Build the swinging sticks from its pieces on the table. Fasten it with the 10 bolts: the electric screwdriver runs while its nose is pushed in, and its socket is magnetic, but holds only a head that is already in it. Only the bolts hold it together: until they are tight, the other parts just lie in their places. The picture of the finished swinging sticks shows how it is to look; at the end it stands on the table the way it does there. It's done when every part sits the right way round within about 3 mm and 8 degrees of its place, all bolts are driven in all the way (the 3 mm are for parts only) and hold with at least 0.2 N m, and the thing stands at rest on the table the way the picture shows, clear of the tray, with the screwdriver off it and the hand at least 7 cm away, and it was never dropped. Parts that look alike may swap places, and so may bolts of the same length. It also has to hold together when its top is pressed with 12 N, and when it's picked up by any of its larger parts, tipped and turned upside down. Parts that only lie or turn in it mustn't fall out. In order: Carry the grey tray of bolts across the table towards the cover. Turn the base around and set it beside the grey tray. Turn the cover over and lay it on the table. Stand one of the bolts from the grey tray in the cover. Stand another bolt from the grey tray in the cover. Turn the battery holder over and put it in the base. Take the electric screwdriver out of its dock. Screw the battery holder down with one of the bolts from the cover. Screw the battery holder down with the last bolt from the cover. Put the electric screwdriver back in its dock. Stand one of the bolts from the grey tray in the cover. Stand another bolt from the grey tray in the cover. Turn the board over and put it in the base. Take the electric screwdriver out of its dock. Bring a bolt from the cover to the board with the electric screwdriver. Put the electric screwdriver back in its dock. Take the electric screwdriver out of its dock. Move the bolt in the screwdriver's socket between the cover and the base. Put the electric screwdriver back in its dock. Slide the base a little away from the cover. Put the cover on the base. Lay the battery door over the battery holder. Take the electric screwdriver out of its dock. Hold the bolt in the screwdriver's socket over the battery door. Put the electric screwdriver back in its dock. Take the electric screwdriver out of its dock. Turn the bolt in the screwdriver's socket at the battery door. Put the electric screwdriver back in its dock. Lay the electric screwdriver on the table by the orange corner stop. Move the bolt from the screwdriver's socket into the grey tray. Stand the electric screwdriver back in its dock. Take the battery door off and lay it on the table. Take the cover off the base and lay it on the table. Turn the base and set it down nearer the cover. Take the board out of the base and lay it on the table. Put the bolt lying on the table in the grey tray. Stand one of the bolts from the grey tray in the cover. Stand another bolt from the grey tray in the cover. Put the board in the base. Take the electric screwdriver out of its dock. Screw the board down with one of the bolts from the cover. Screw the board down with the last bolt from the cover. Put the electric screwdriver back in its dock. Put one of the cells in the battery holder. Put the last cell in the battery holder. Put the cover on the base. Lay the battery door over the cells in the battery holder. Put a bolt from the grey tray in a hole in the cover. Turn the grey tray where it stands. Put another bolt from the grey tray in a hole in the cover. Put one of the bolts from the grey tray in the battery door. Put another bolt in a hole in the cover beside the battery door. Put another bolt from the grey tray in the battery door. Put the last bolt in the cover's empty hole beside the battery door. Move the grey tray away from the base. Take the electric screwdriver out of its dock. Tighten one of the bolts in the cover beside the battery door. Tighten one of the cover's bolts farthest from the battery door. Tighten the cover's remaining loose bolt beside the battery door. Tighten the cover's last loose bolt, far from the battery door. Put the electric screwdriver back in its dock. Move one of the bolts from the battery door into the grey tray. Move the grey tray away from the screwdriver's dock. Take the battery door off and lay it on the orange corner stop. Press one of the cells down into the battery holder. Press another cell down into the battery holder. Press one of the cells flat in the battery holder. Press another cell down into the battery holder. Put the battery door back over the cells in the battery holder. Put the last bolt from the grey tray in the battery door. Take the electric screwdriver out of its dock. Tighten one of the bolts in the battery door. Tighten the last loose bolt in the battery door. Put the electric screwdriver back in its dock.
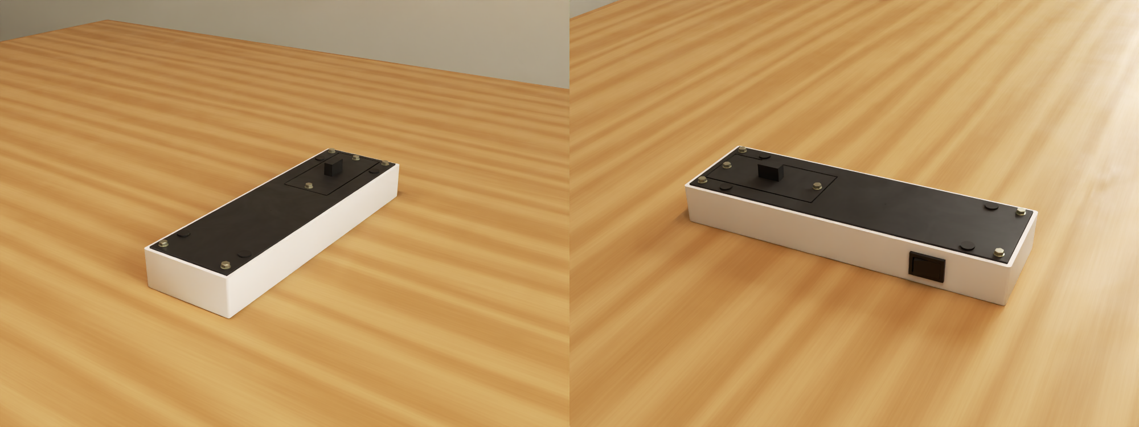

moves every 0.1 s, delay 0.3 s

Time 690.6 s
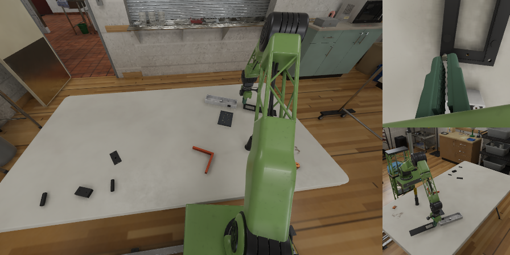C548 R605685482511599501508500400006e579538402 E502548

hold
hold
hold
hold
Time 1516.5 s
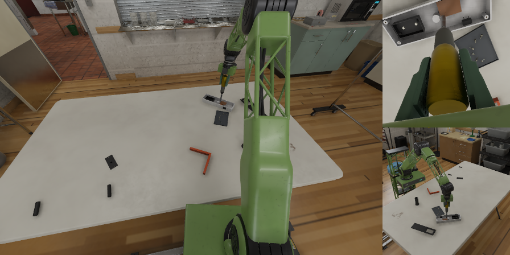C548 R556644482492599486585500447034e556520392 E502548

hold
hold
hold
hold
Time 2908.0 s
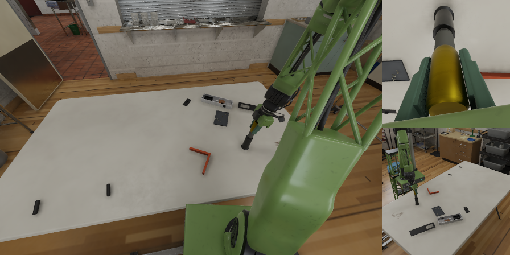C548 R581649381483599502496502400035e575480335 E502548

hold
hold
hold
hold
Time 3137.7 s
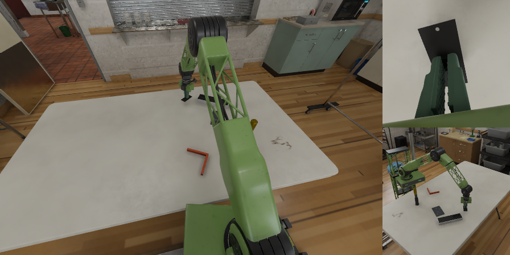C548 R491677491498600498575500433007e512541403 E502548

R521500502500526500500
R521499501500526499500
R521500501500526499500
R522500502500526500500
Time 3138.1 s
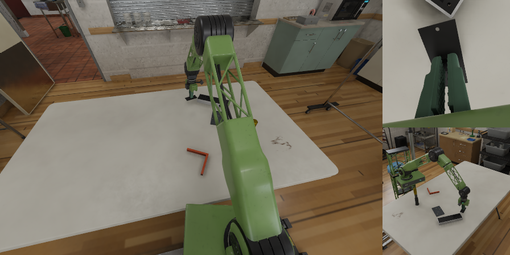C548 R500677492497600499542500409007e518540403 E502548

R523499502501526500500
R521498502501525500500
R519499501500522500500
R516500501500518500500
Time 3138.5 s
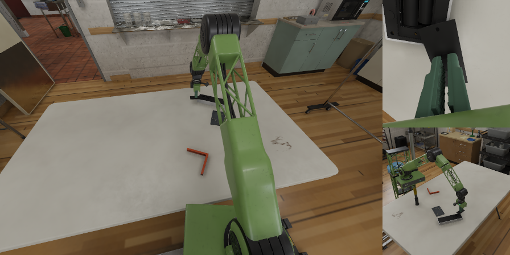C548 R510677492497600500502500400007e524539404 E502548

R511500500500513500500
R506500500500508500500
R503500500
R501499500500501499500
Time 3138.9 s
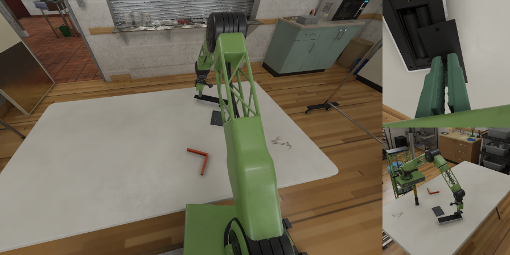C548 R518676493497600501471500404007e529538404 E502548

hold
hold
hold
hold
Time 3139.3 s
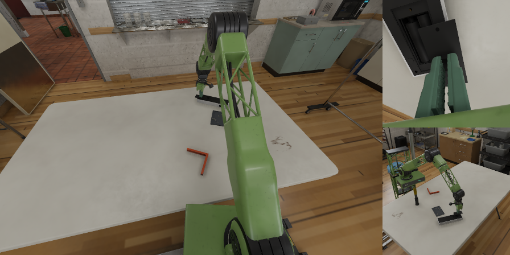C548 R519676493498600501466500406007e530538404 E502548

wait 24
R503500501499500501500
R508501504497500503500
R512503506496500504500
R513503506496500505500
R511502505496501504500
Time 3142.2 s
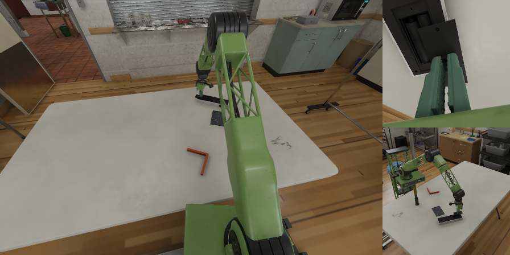C548 R519676493498600501466500406007e531539404 E502548

R509503504
R505505503499500501500
R502504502
R500504501
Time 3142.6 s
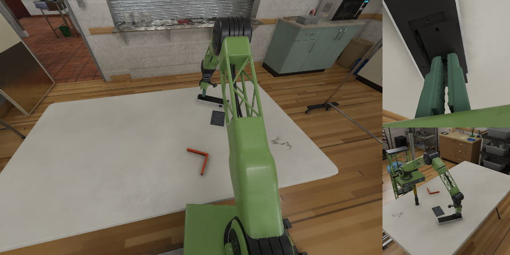C548 R524677496491599494466492406007e536543408 E502548

R500503500
hold
R501500500
R502500501
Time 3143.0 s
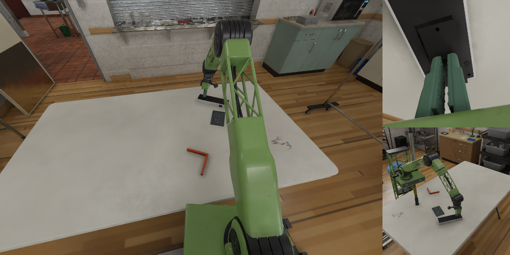C548 R526679496490599493466491406007e537545409 E502548

R503499501
R502499501501500500500
R501500500503500499500
R500501500505500498500
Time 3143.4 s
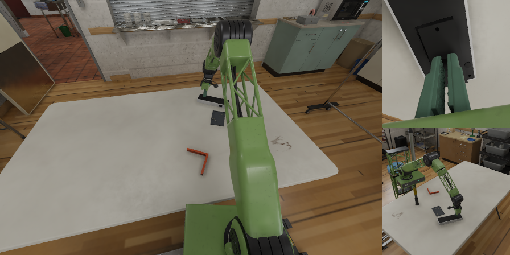C548 R526679497490599494466491406007e538545409 E502548

R500501501506500497500
R501501501504500497500
R500501501502500498500
R500501500500500498500
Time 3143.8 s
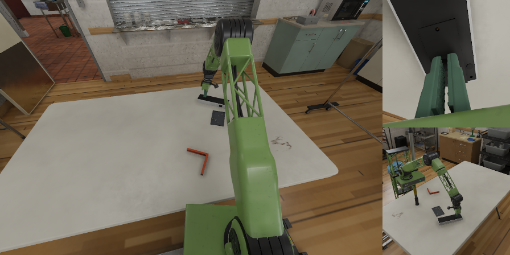C548 R527679497492600498466495406007e537543408 E502548

R500501500499500497500
hold
R500501500
R500501500
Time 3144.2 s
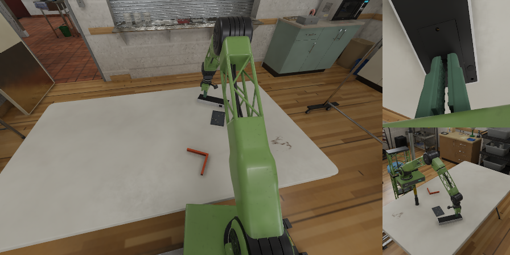C548 R527680497495600501466500406007e536542407 E502548

hold
hold
hold
hold
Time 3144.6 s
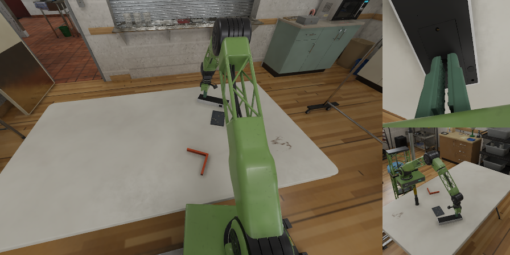C548 R527680497497600501466500406007e535543408 E502548

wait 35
R500500500500500500514
R500500500500500500509
hold
hold
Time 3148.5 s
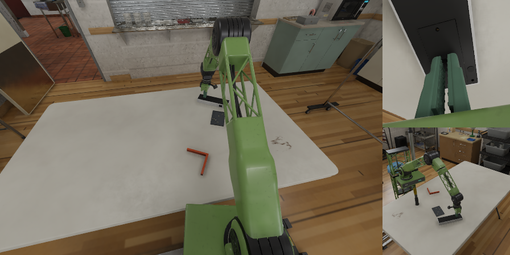C548 R527680497497600501466500406007e535543408 E502548

R499494500
R498482499
R499475497500496499500
R502478492499489496500
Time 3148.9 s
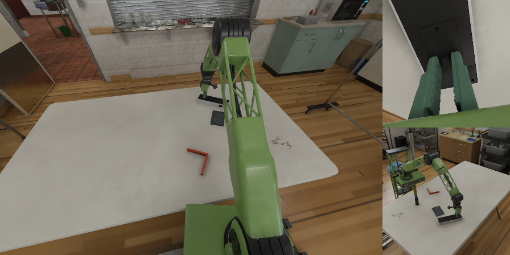C548 R527680497497600501466500406016e535543408 E502548

R505488488498483494500
R507498485497478492500
R508503483496474491500
R507505483495473491500
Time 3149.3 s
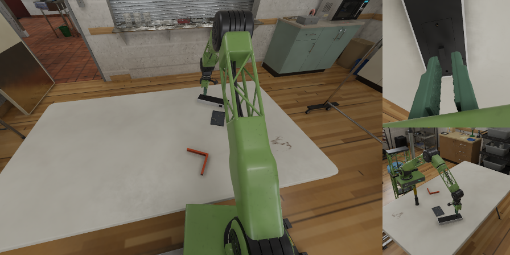C548 R527671495501600500477500403016e535537404 E502548

R508504483494473492500
R508504482493474492500
R508503482492474492500
R507503482491474492500
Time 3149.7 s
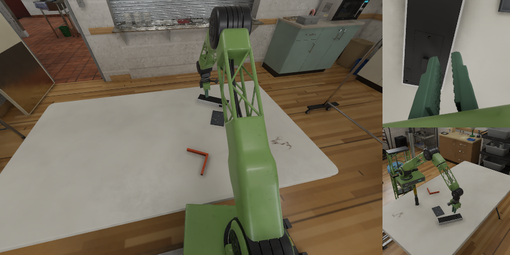C548 R531672487515599497516495401016e531534402 E502548

R507503482490474491500
R506503481490475492500
R506503481489475492504
R507503482488475492500
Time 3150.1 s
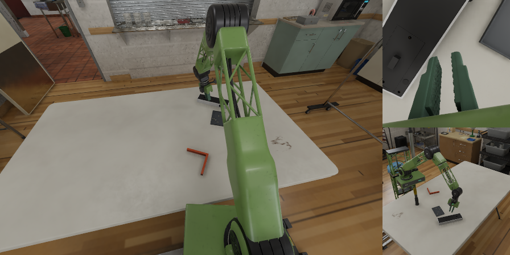C548 R534674479529596494552479417016e528533400 E502548

R507503482487476492500
R507502482486477493500
R506502482485477493500
R506502483484478492500
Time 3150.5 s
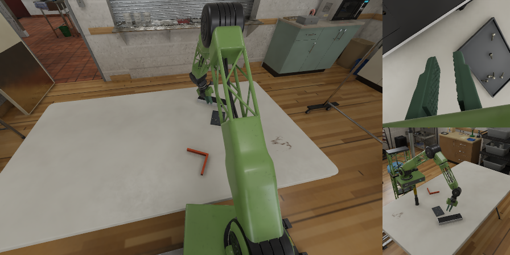C548 R537676470543590492575459448020e524532399 E502548

R507502482483478493504
R507503482483478493500
R506503482483479493500
R504504483481480493500
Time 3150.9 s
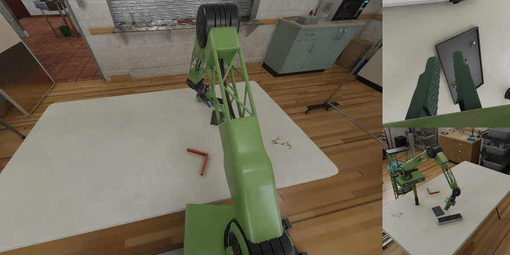C548 R540677462556582489581443489020e520532398 E502548

R506503483480480493500
R506502482480481494500
R506502481480482494500
R505501483479482494500
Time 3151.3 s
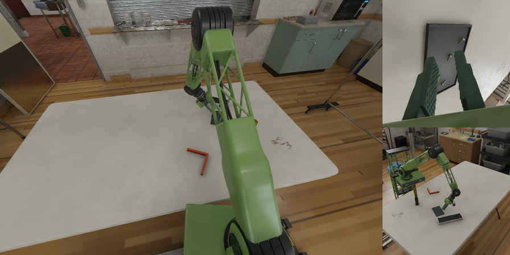C548 R543678454568573488572438531024e516534399 E502548

R506501483478483493500
R507501482477484493500
R506502482477485494500
R505502482477486494500
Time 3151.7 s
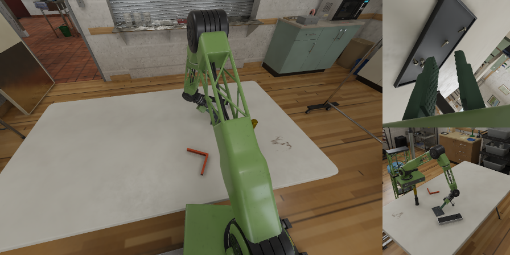C548 R546679446577562488552449568024e512536399 E502548

R505502483476487494500
R505502486477488495500
R505501488481490496500
R503500491487493497500
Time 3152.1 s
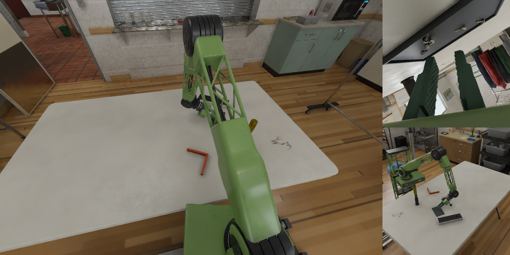C548 R549679438586550487529474592024e508540401 E502548

R501501494492496498500
R500501496496499499500
R500500499498500499500
R500500500
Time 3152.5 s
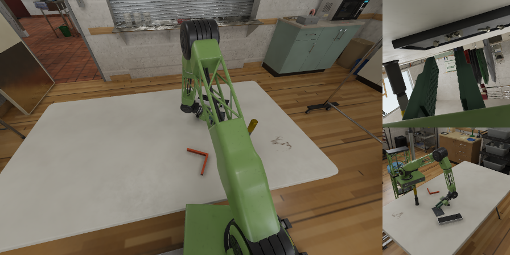C548 R551680433590542487515498599024e506543402 E502548

hold
hold
hold
hold
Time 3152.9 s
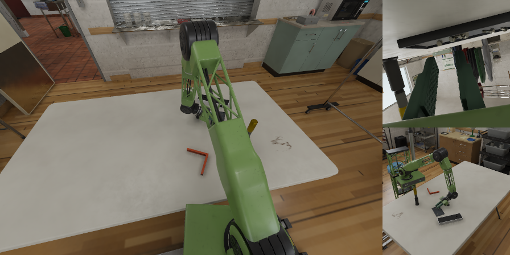C548 R551680432590541487514501599024e505544403 E502548

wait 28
R500500500500499500500
R500501500500498500500
R500502500500497500497
R501502500500497501500
R501501500500497501500
R500501500500497500500
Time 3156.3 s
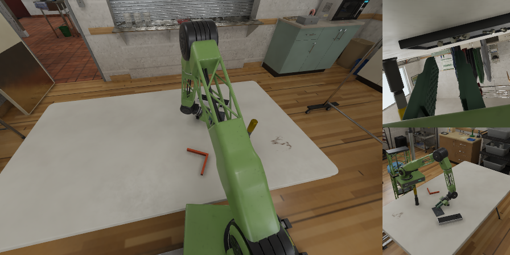C548 R551680432591541489512501599024e505544402 E502548

R500502501500497500496
R501502500501497500500
R501502500501497500500
R500502500500496500500
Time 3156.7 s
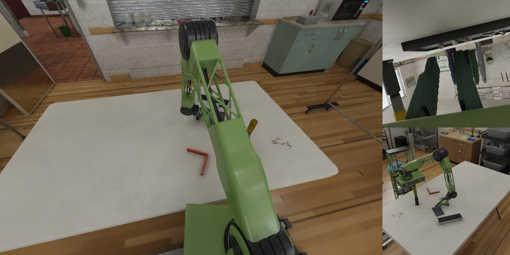C548 R551681432591541493508501600017e504544402 E502548

R500502500500496500494
R500502500500497500500
R500502500500497500500
R500502500500497500500
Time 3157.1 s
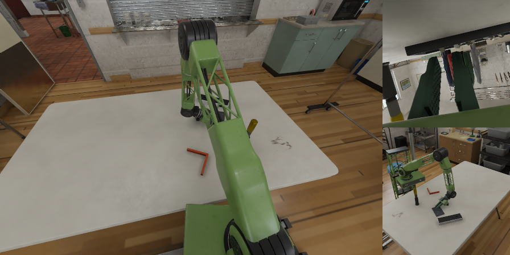C548 R551682432591541498502500600012e504544402 E502548

R499502500500497500500
R499503500
R500503500500499500500
R500504500
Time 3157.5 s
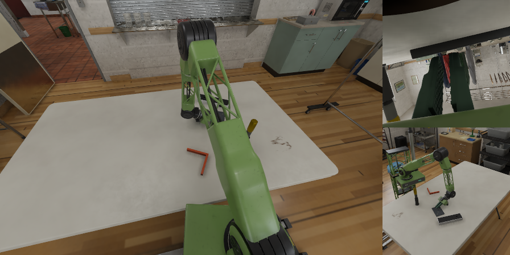C548 R551683432591541502498500600011e503544402 E502548

R500504500
hold
R500501500
hold
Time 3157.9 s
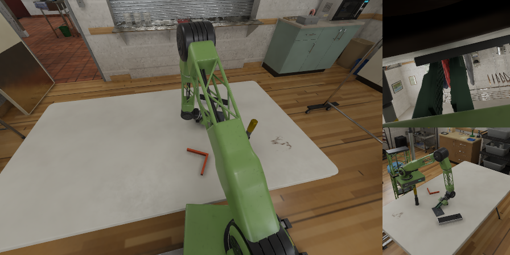C548 R551684433591541504496500600011e502545402 E502548

hold
hold
hold
R500501500500500500489
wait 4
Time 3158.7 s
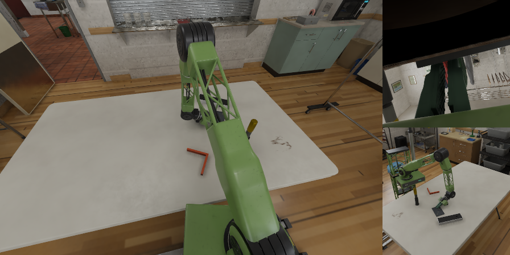C548 R551684432591541504496500600007e502545402 E502548

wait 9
R500496501500500501500
R501487501
R504482506500500506500
R509489516499500515500
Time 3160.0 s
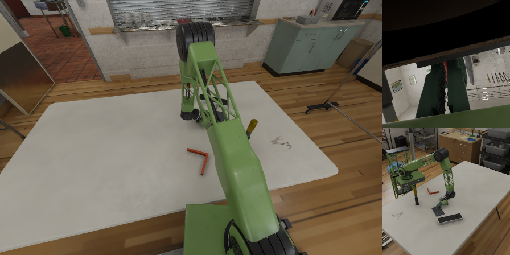C548 R551684432591541504496500600006e502545402 E502548

R514495524498501522500
R516498529498501526500
R516498530499500527500
R516498529499500528500
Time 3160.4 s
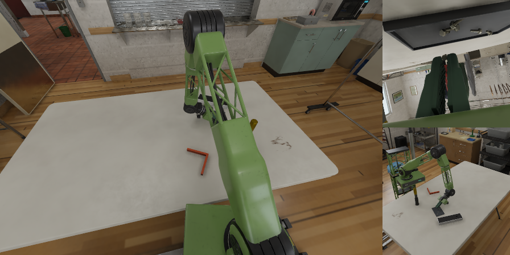C548 R554679437584554503496501600006e508536398 E502548

R514498528499500527500
R512497525499500524500
R511496523499500522500
R510495522499500521500
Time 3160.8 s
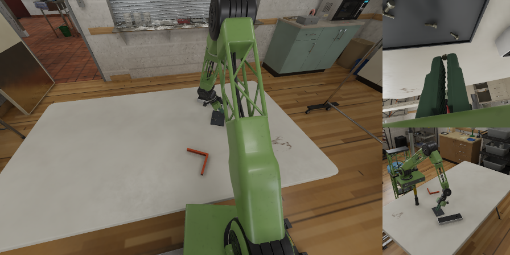C548 R560678451556583500497502600006e530525394 E502548

R509496522499501520500
R508496521499501520500
R509495521499500520500
R509494520498500520500
